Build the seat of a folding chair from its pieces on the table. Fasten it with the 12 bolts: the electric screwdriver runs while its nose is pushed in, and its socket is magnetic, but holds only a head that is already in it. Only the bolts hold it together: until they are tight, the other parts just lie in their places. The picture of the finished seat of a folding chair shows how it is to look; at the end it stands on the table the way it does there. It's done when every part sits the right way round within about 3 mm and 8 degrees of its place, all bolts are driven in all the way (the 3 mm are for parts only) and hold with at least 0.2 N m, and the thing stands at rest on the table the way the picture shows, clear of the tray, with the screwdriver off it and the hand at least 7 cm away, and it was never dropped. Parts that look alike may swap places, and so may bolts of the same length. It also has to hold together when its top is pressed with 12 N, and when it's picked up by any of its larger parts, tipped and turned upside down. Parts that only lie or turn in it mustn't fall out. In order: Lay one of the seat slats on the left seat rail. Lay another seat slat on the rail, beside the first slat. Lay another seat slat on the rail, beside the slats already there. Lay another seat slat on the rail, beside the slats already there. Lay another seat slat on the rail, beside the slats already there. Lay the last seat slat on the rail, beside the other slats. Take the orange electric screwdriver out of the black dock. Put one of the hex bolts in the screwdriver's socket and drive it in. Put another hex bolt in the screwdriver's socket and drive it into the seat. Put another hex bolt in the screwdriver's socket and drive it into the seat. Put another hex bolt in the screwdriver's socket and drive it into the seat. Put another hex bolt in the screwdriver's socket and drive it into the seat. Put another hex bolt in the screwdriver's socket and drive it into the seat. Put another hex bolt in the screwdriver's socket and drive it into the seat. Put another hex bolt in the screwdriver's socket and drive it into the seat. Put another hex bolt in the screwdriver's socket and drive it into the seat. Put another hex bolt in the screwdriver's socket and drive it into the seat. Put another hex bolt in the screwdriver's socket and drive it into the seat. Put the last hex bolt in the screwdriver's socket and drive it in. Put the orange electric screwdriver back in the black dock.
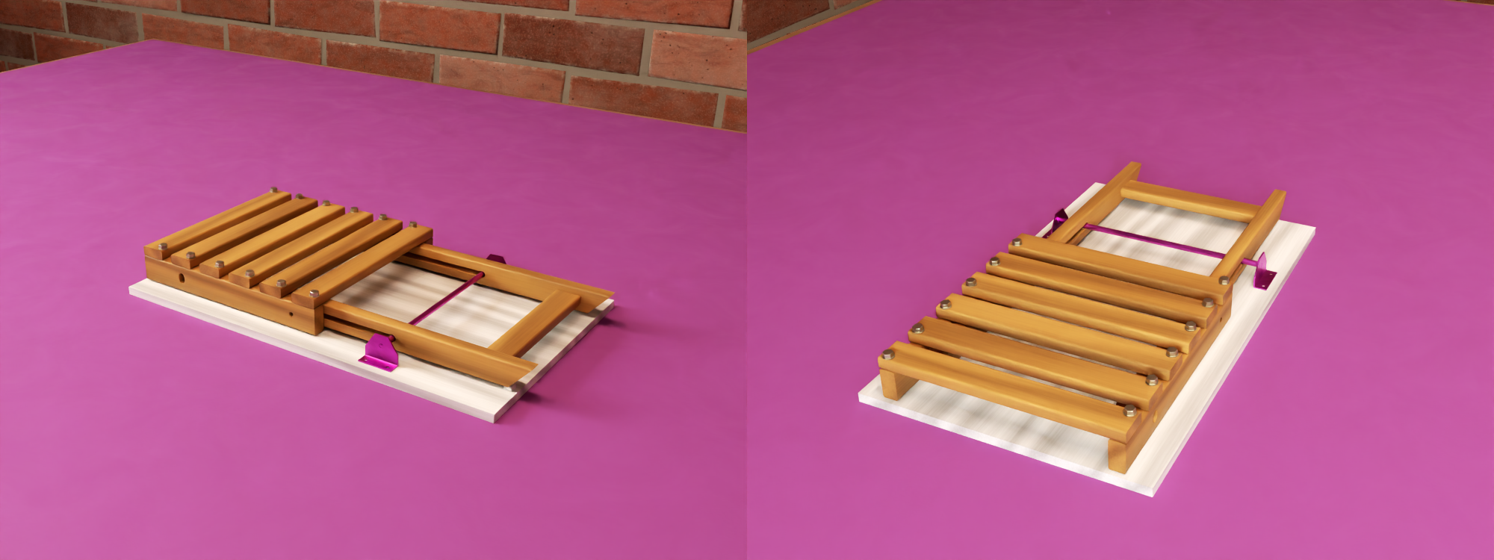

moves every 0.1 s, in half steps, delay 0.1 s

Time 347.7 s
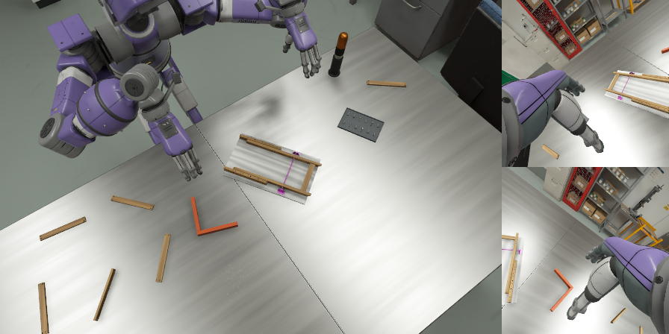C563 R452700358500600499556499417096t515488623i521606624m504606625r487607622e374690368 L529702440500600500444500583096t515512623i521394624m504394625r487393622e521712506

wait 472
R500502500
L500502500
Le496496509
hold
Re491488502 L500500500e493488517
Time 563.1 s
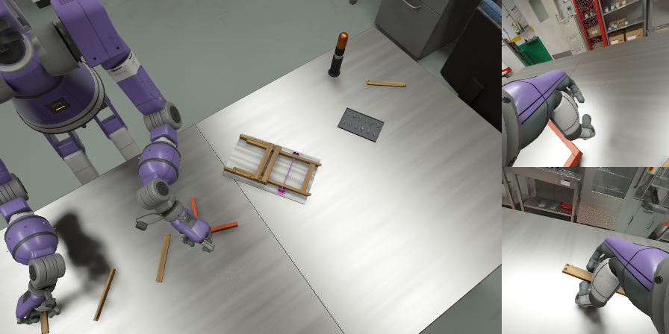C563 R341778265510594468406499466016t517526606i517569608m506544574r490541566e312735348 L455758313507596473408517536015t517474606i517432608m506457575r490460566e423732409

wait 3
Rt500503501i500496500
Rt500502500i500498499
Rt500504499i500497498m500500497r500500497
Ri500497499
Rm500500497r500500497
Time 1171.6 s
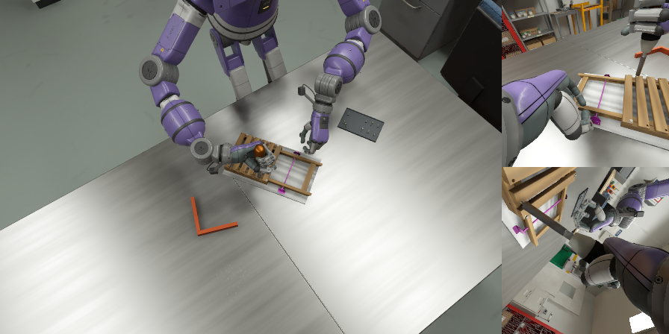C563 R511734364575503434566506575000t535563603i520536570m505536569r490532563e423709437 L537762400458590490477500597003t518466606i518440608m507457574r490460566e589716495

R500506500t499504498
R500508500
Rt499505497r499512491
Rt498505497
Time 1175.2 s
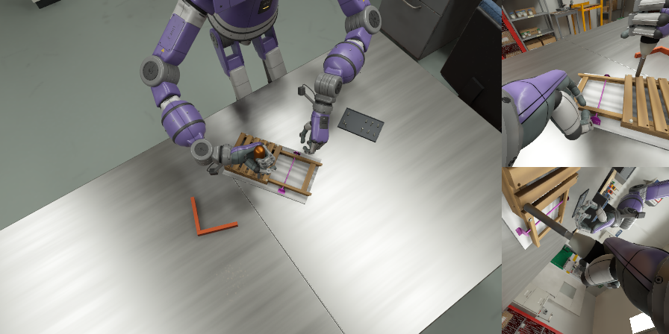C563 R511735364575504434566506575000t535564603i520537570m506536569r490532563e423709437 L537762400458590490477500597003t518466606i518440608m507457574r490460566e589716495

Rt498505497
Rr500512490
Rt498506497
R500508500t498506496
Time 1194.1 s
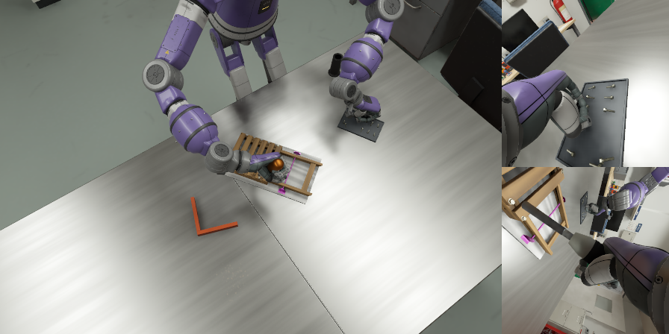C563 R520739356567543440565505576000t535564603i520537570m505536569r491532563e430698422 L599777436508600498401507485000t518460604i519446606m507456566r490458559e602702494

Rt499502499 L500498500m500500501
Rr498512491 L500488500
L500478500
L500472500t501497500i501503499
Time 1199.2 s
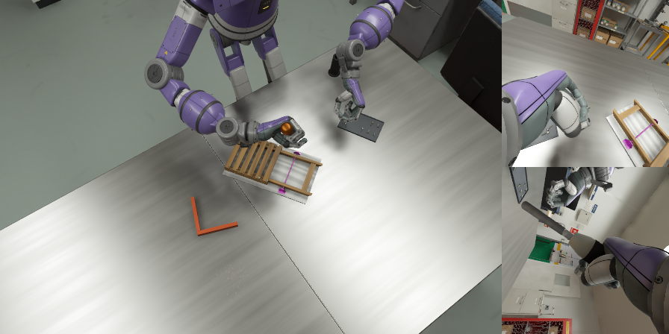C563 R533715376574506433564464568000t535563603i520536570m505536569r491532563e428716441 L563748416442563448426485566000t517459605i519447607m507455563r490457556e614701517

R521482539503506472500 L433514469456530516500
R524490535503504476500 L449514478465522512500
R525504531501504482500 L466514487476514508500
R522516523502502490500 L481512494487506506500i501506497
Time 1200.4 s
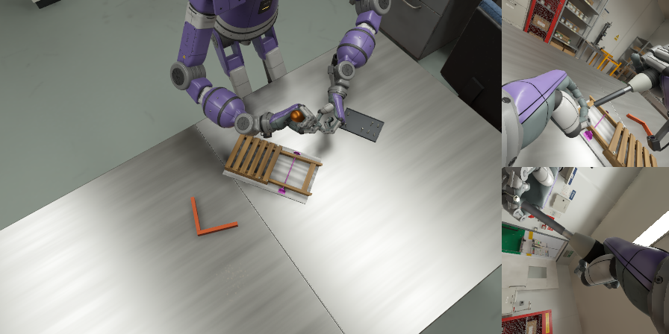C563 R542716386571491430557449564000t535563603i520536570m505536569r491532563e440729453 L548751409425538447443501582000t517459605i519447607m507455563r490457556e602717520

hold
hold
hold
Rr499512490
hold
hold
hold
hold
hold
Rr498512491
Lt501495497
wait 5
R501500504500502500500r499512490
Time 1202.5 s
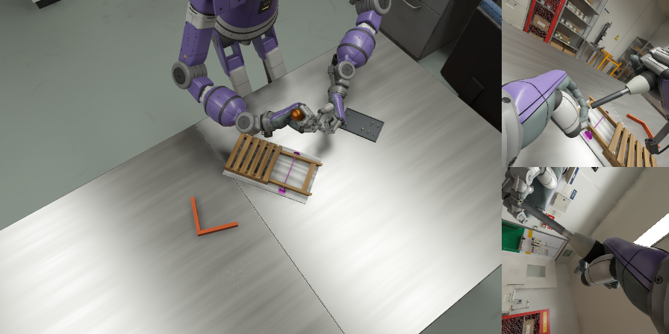C563 R542717388569488429558450564000t535563603i520536570m505535569r491532563e440731456 L548751409425538447443501582000t517459605i519447607m507455563r490457556e602717520

R497508495511518506500
R496506497511516506500
R500502500504504503500
R503498505494488497500
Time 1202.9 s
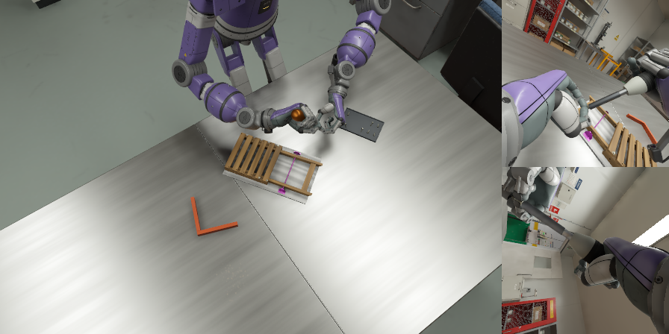C563 R542719387564494423564448557000t535563603i520536570m506536569r491532563e440731459 L548750409424538447443501582000t517459605i519447607m507455563r490457556e602717520

R507496507487476491500
R508494510485474491500i501509486
R508494510489478494500
R505498505496490497500
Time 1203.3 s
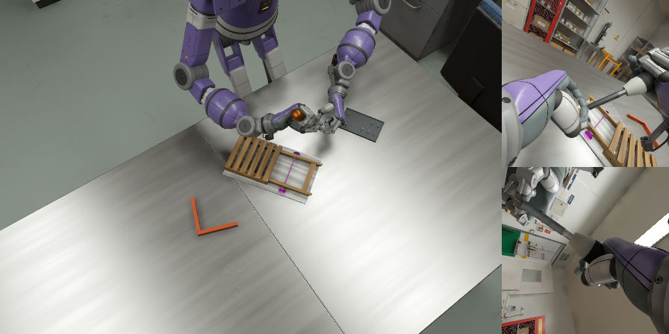C563 R544717389574483435551451571000t535563603i520536570m505536569r491532563e442731453 L548751409425538447443501582000t517459605i519447607m507455563r490457556e602717520

R502502498506506503500
R497504493513520509500
R492508490518528512500
R491508492517526509500
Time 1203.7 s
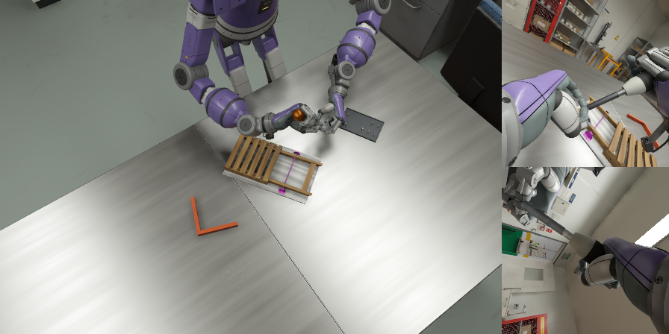C563 R543719388566492425562449560000t535563603i520536570m505536569r491532563e441731456 L548751409425538447443501582000t517459605i519447607m507455563r490457556e602717520

R493506497509516504500 L500500500
R500500502500500500500
R505494505491484494500
R507494505491482494500
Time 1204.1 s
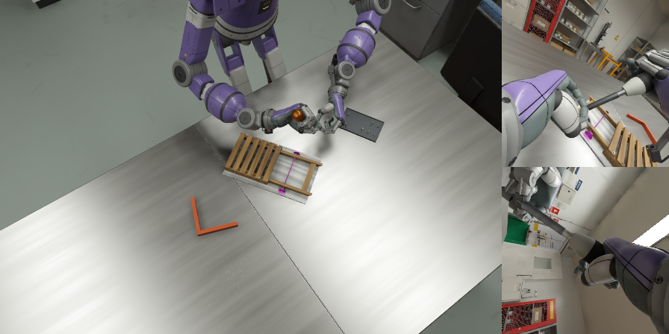C563 R543718388568490428559449563000t535563603i520536570m505536569r491532563e441731457 L548751409425538447443501582000t517459606i519447607m507455563r490457556e602717520

hold
hold
hold
Rr499512491
Re495496495
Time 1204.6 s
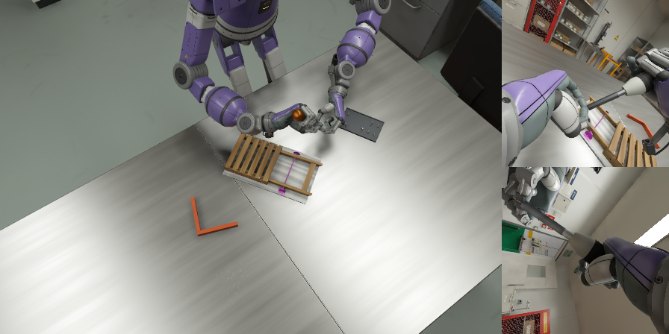C563 R543718388570489429557450564000t535563603i520536570m505536569r491532563e441731456 L548751409425538447443501582000t517459605i519447607m507455563r490457556e602717520

hold
hold
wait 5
Rm500509487
hold
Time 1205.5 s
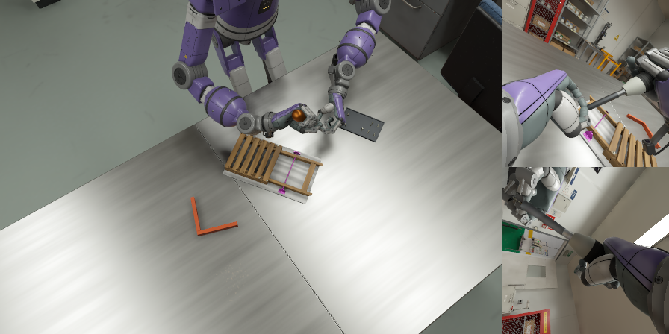C563 R543718388570489429557450564000t535563603i520536570m505535569r491532563e441731455 L548751409425538447443501582000t517459605i519447607m507455563r490457556e602717520

Lt502494497
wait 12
Ri502509487
hold
Rr500512490
hold
hold
hold
hold
Rr499512491
hold
hold
hold
Ri501509486
Rr498512491 Lt501495498
Li501504498
Lt501495497i501505497
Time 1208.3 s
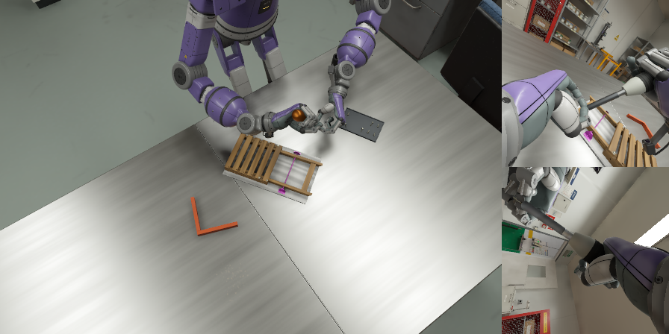C563 R543718388570489429557450564000t535563603i520537570m505535569r491532563e441730455 L548751409425538447443501582000t517459605i519447607m507455563r490457556e602717520

Rm500510488 Li501504497
Lt501497498i501503498m500500502r500501501
Lm500500503r500501502
Rr499512490 Li500503498
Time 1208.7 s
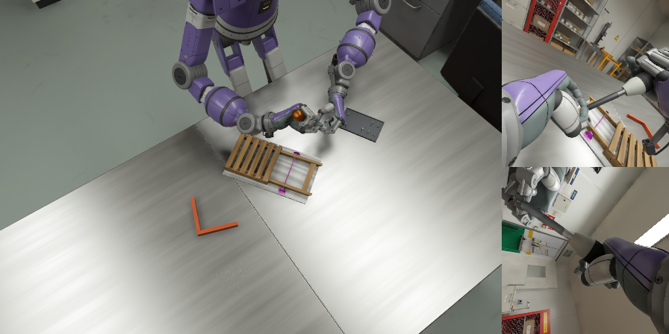C563 R543718388570489429557450564000t535563603i520537570m505536569r491532563e441730455 L548751409425538447443501582000t518459605i519447607m507455564r490457557e602717520

Lm500500502r500501502
Lt501496498i501504498r500500501
Lm500500499r500500499
Lt501495497i501505497r500499498
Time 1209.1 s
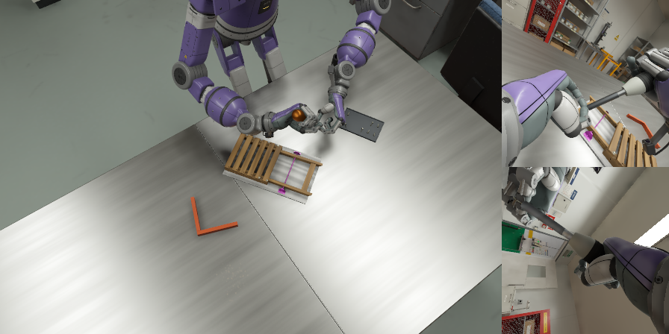C563 R543718388570489429557450564000t535563603i520537570m505536569r491532563e441730455 L548751409425538447443501582000t518459605i519447607m507455566r490458559e602717520

Lm500500498
Lm500500498r500499499
hold
Lr500500499
hold
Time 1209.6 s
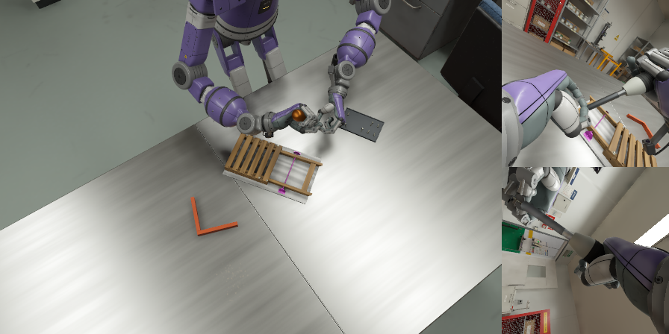C563 R543718388570489429557450564000t535563603i520537570m505536569r491532563e441730455 L548751409425538447443501582000t517459605i519447607m507455563r490457556e602717520

hold
hold
Rm500509487
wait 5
Li501505497
hold
hold
hold
Rr500512491
Lt501495498
hold
hold
Lt501497499i501503498
Lm500500502r500500502
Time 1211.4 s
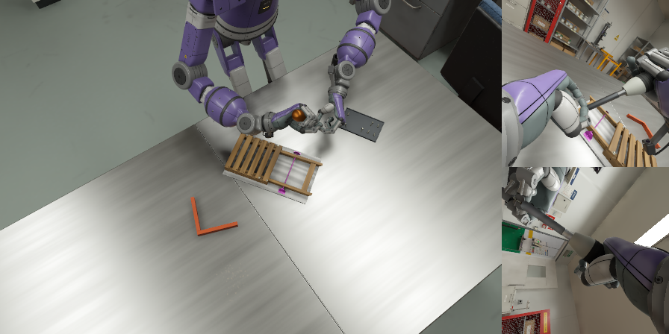C563 R543718388570489429557450565000t535563603i520537570m505536569r491532563e441730455 L548751409425538447443501582000t518459605i520447607m507455564r490457556e602717520

Rr499512491 Lt500498499i500502498m500500501r500500501
Lt500499500i500501500
Lt500501500i500499500m500500499r500500499
L500498500t500502500i500498500
R500498500 L504496501t500501500i500499500
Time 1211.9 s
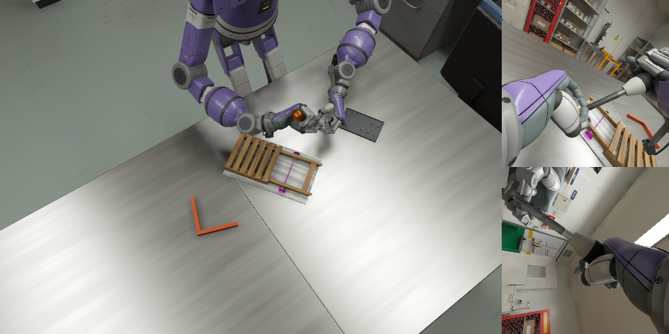C563 R543718388570489429557450564000t535563603i520537570m506536569r491532563e441730455 L549751409425538447443501582000t517460605i519446607m507455564r490457556e602717520

R496494499r498512490 L511492506t500501500
R490490498 L516490513500500498500t500503500i499497500
R478488498499500506500 L515494515503500496500t500505500i499494500m500501504r500501503
R460492496497498516500 L512500512503500494500i499495500m500501507r500501505e520478500
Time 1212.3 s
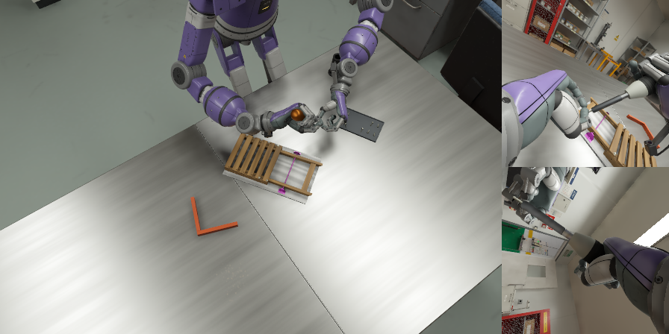C563 R541717388570489429558450565000t535563603i520537570m506535569r491532563e438729455 L551749411425539447443502582000t517463605i519443607m507456564r490458557e604715522

R438500494495494526500 L501508506508502491500t500503501m500501507r500501505
R422512493494492533500 L491516502511502484500m499500506r500501505
R419526497493492539500 L482526499516502479500r500501505
R424538502491492539500 L476534496519502475500
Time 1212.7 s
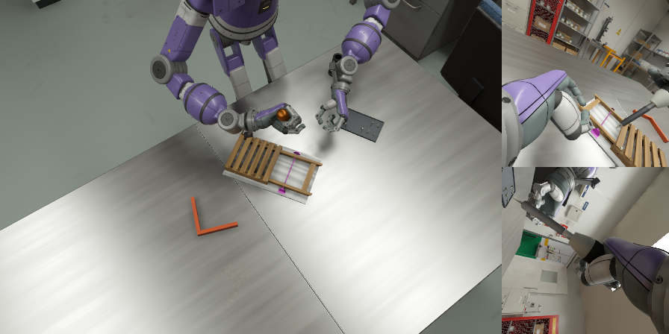C563 R527720387574502432564467569000t535563603i520537570m506535569r491532563e421716450 L550752412429550451444501583002t517466606i518440608m506457573r490459564e608709517

R444544504494494529500 L477538494519502475500m500500502
R463544501496496520500 L476540496519502475500
R484540499 L482532497516502481500
R494532499501498506500 L487520495513500486500
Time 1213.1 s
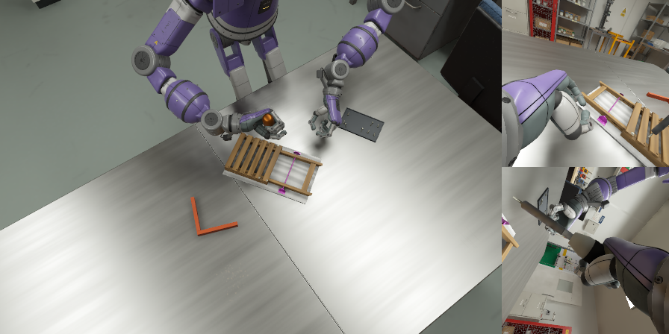C563 R518729388575510435566480572000t535563603i520537570m506535569r491532563e414710450 L546761412438567459445500583002t517466606i518440608m506457574r490459566e607706507

R500520500502500502500m500510488 L494512497508500491500
R500510502r499512491
R500504502 L500502502
R498500502
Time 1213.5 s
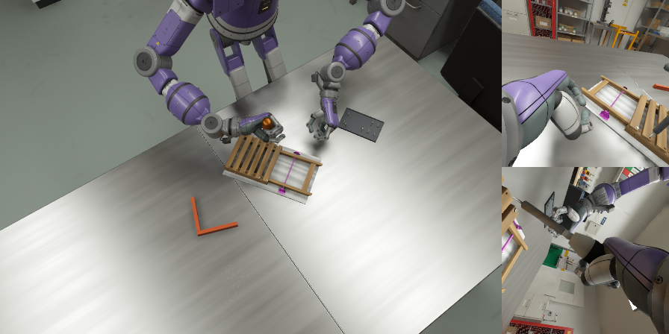C563 R518732388575511435566480572000t535563603i520537570m506536569r491532563e415711451 L545762411441570461445500583002t517466606i518440608m506457574r490459566e606705504

hold
hold
L500500500
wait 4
Rr499512490
hold
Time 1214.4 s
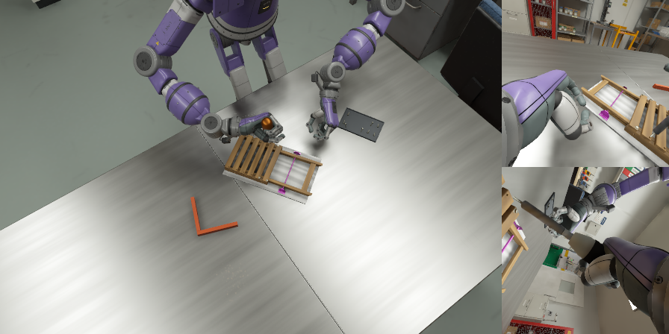C563 R518732388575511435566480572000t535563603i520537570m506536569r491532563e415711451 L545762411441570461445499583002t517466606i518440608m506457574r490459566e606705504

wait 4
Rm499509487
hold
R500500500
R500504500502500502500
R500506500
R500506500
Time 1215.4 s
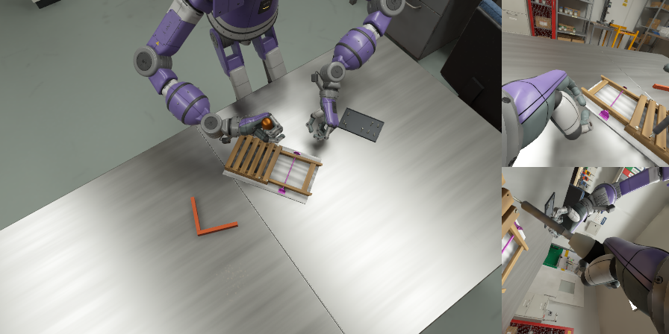C563 R518733388575512435566480572000t535563603i520537570m505536569r491532563e415711451 L545762411441570461445499583002t517466606i518440608m506457574r490459566e606705504

R500504500m500509487
hold
R498500498
hold
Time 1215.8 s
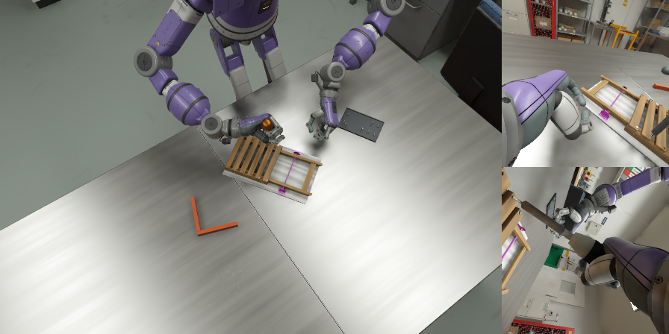C563 R518734388575512435566480572000t535563603i520537570m505535569r491532563e415712451 L545762411441570461445499583002t517466606i518440608m506457574r490459566e606705504

R500500502498500502500
R506494513489500506500
R510492522482500509500 L500500500
R511490527480500510500
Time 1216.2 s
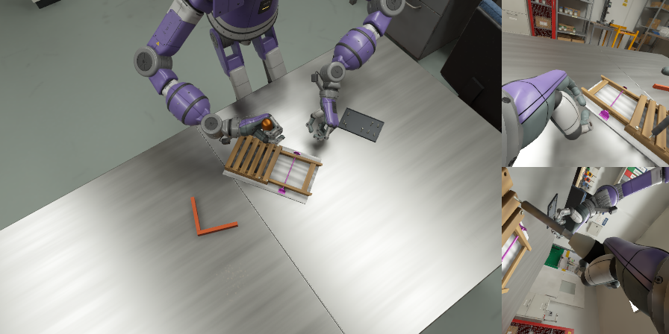C563 R519733390575509434567487574000t535563603i520537570m505535569r491532563e414711451 L545762411441570461445499583002t517466606i518440608m506457574r490459566e606705504

R511492529478500510500
R510494530478500510500
R511496527480500508500m500510488
R507498516
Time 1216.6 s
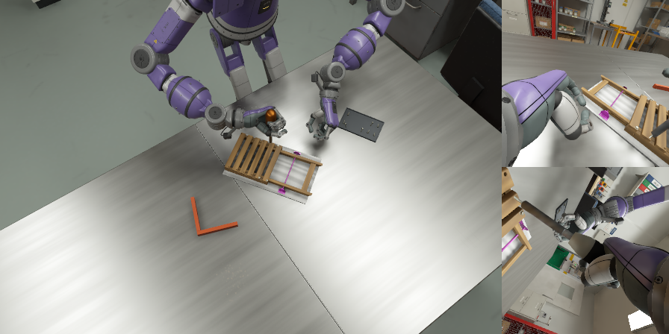C563 R521732395574504433567502574000t535563603i520537570m505535569r491532563e412710453 L545762411441570461445499583002t517466606i518440608m506457574r490459566e606705504

R503500507
hold
R500502502
R500502500
